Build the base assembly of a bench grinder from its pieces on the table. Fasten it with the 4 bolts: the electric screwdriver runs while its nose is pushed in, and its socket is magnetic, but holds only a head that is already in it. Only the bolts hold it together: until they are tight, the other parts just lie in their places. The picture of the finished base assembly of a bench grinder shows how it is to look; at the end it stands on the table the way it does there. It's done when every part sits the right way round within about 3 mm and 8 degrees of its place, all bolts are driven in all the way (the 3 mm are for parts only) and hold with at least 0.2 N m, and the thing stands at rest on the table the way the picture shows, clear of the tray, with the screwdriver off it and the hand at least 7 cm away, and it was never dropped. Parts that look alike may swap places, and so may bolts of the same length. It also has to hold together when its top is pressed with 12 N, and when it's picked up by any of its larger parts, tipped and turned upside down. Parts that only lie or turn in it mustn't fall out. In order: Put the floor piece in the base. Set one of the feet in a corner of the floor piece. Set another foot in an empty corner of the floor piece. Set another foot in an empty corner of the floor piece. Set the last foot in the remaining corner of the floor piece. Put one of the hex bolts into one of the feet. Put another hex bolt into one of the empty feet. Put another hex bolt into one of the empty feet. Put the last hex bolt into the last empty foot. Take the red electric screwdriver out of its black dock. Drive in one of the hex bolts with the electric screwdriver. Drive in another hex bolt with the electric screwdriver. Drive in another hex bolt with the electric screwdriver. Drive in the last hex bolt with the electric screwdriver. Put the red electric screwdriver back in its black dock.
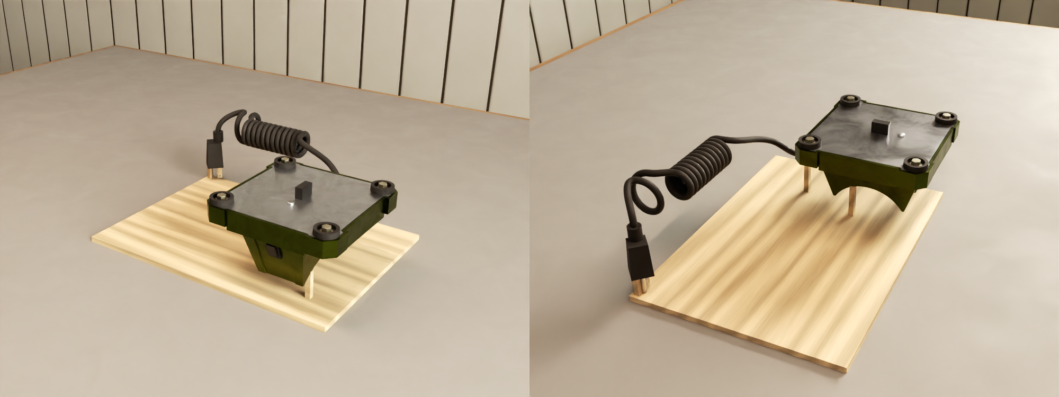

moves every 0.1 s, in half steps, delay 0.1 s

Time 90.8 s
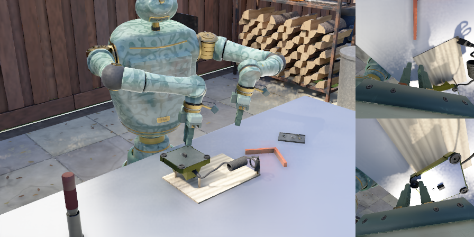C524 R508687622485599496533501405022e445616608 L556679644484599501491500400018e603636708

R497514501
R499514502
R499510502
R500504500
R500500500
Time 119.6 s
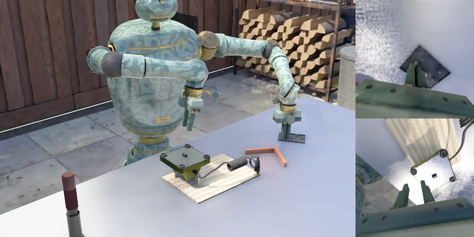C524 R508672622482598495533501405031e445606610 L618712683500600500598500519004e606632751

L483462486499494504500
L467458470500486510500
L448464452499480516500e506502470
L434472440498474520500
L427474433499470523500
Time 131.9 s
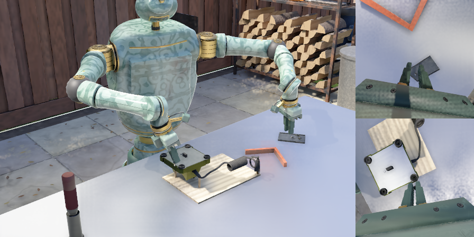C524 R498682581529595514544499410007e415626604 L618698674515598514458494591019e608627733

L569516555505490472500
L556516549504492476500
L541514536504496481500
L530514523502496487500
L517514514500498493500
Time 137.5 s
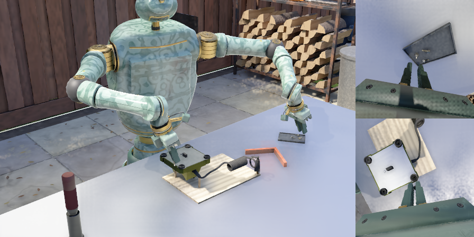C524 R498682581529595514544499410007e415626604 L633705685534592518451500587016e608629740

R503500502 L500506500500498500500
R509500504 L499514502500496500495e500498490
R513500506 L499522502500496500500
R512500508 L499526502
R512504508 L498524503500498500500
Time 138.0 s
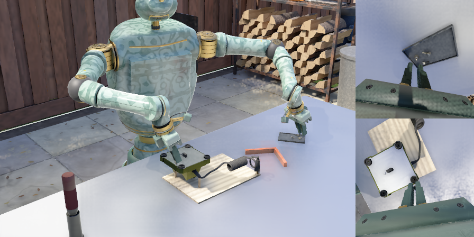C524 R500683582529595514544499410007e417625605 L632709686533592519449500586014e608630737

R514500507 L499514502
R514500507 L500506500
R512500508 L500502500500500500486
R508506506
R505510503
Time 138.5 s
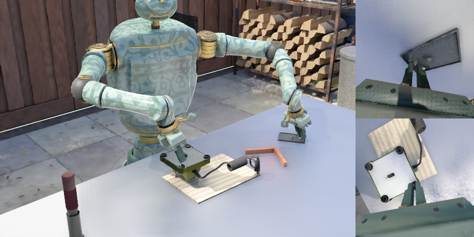C524 R503683584529595514544499410007e420626605 L632711686533592520449500586004e608630737

R502508501
hold
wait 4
R499500502
R500502500
R502504501
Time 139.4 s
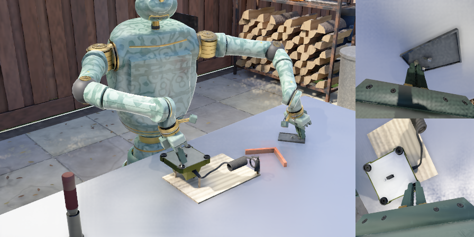C524 R504685584529595514544499410007e420627605 L632711686533592520449500586004e608630737

R502504504
R499504504499500502500
R497506505
R494502501
R495502497
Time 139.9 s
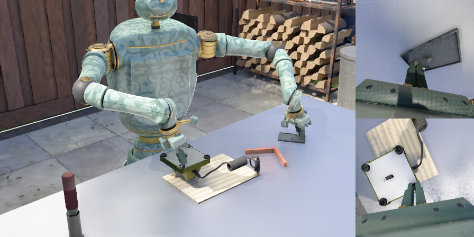C524 R504686584529595513544499410007e420627605 L632711686533592520449500586004e608630737

R498502496
R502504497
R503504499
R503504502500500500500
R501504506
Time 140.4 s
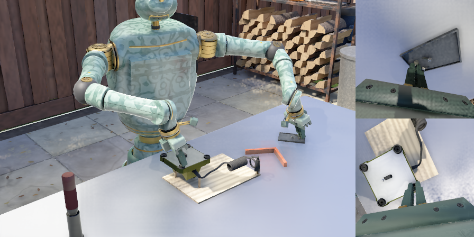C524 R504687584528595514544500410007e421628605 L632711686533592520449500586004e608630737

R497504508
R495506504
R496504499
R497504498
R501504496
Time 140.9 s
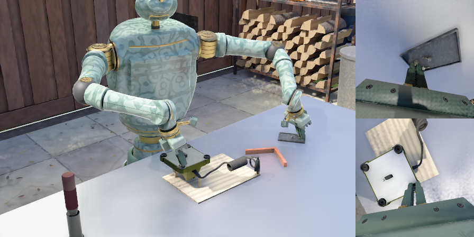C524 R504687584529595514544500410007e421628605 L632711686533592520449500586004e608630737

hold
R503504502
R502504504
R499504504
hold
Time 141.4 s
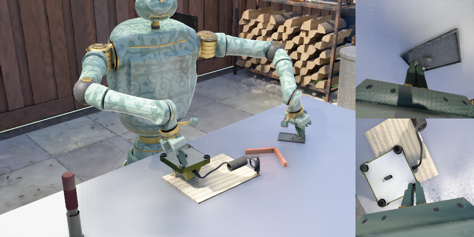C524 R504687584529595513544499410007e421628605 L632711686533592520449500586004e608630737

R497504501
R499504502
hold
hold
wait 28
R500504500500500500515
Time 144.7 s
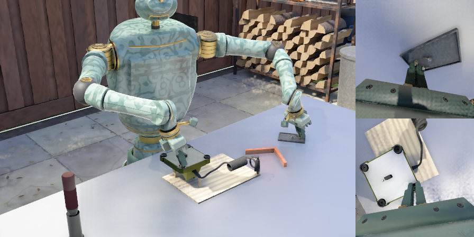C524 R504687584529595514544500410007e421628605 L632711686533592520449500586004e608630737

R500504500500500500507
hold
hold
hold
L499492502
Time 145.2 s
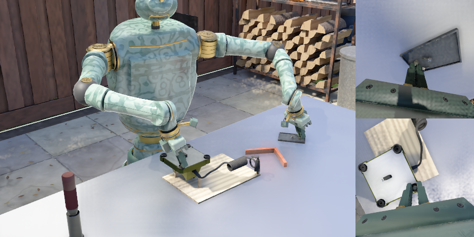C524 R504688584529595513544499410014e421628605 L632711686533592520449500586004e608630737

L497482501
L487470494498500503500
L476462486495498507500
L453464473491498516500
R499498502 L431472460489496524500
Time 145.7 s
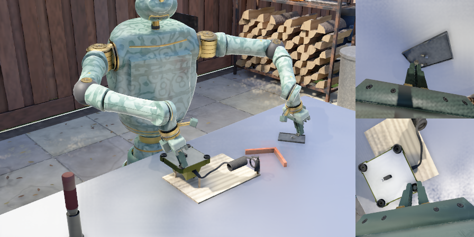C524 R504688584529595514544500410014e421628605 L627704682528595516448500585004e608628738

R499492502 L414478448485496529500
R501482503500500500505 L406480443483496532500
R511476512502504497500 L403480443482496534500
R525474527505506493500 L405478444482496534500
R543476544507510490500 L406478443483496535500e501494477
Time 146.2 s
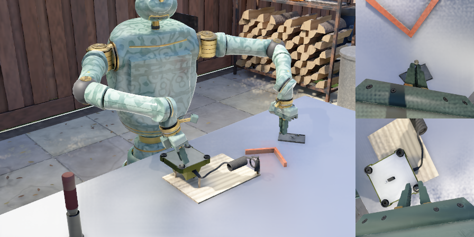C524 R507684587531594514542500409019e421627605 L603699668500600503445498584004e608628734

R557480559509514487504 L407476441485496533500
R564482569511516484500 L406476443485496533500
R569480576512516482504 L405476444482496534500
R569480576514516483500 L404474446482496534500
R568480574514516483504 L404474446483496535500
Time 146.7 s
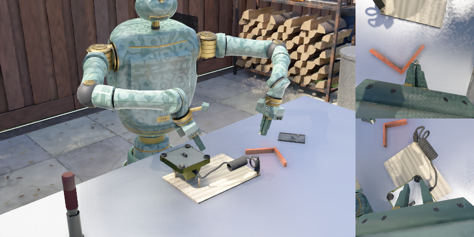C524 R524678605546587518529505404027e426631605 L578693654470595488444493582004e608628727

R569480572515516481500 L406474445485496533500
R569482576515516481504 L411474446486496531500
R566482574514514483500 L421476456486496527500
R559482570514512483500 L436482466487496523500
R551484560515512486500 L450486473490498518500
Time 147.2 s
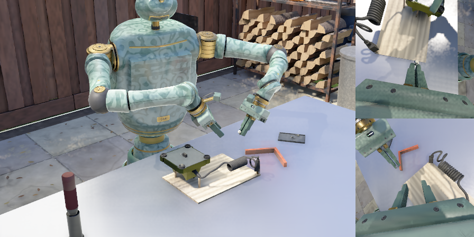C524 R542673623561576522517514402035e435638608 L557687642448582476444488582004e606632720

R542486548512510489503 L461488478493498514500
R532492534508506491500 L473492486495498511500
R523498526505504493500 L483494493
R515504517 L491496496498500503500
R506508509
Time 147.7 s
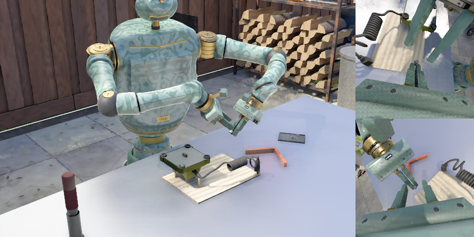C524 R550672632567570523512520403038e440642610 L550685638442576473444487582004e606634718

R501508506
hold
hold
R498498499
hold
hold
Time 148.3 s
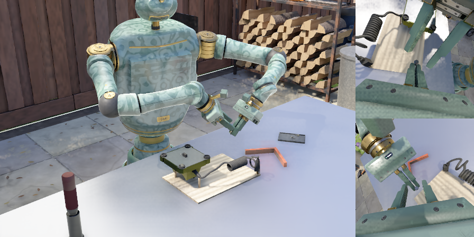C524 R550673632567570523512520403038e440643610 L550685638441576472444487582004e606634718

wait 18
R499500502501502498491
R501504503501504498500
R503508502500506500487
R502512504500510500500
R502516504500510500500
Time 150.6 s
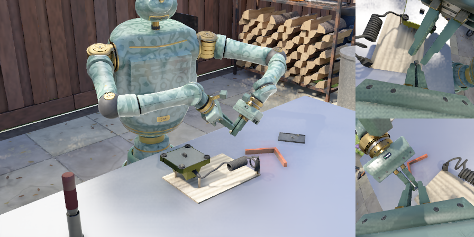C524 R551675633569570520508521402017e440644611 L550685638441576472444487582004e606634718

R502516504500508500500
R502512504
R501506503
R499502502
hold
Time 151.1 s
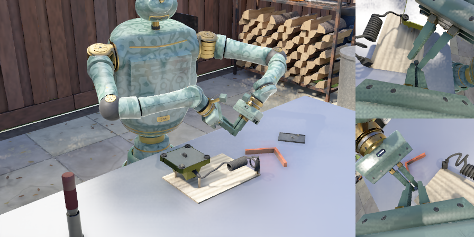C524 R551678633569570518504521402017e440646611 L550685638441576472444487582004e606634718

R497500501500500500493
hold
hold
hold
R502500501
R501504503
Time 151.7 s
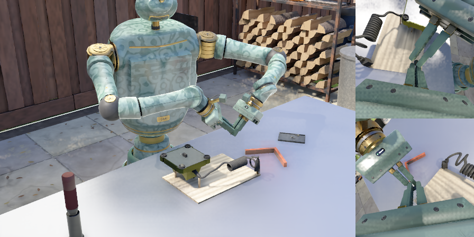C524 R551678633569570518504521402009e440646611 L550685638441576472444487582004e606634718

R501504503
R499502502
R499502502502500501490
hold
hold
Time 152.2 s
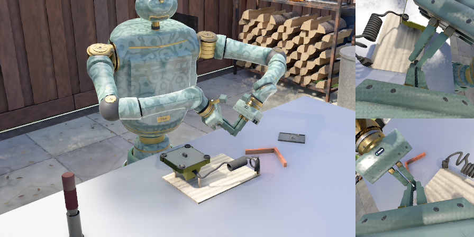C524 R551678633569570518504521402007e440647612 L550685638442576473444487582004e606634718

hold
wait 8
L500496500500500500515
L500496500500500500511
L499498502
R500498500 L499500502
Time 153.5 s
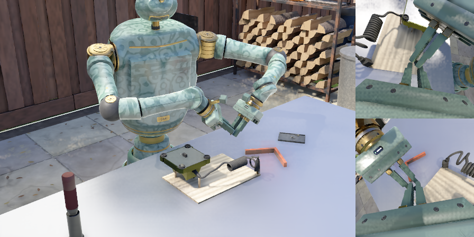C524 R551679633569570518504521402007e441647612 L550685638442576473444487582015e606634718

hold
R497490498 L507496505
R495482494497498501500 L515492510
R484482481494494501500 L525492517498504496500
R471490465492488502500 L536496522495512489500
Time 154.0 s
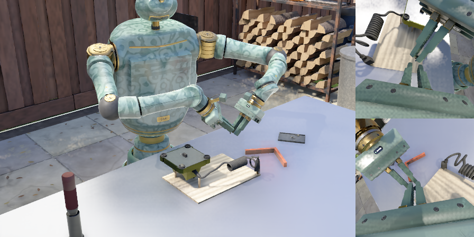C524 R550676631568571518506519402007e439644610 L553684640442577473445488582015e606633720

R456498448491480503500 L544504528493518485500
R444506433488474504500 L549512534491522482500
R437510425485470504500 L553516539490526479500
R432512422485470504500 L558516540490528476500
R433510425486470503500 L559518538491528477500
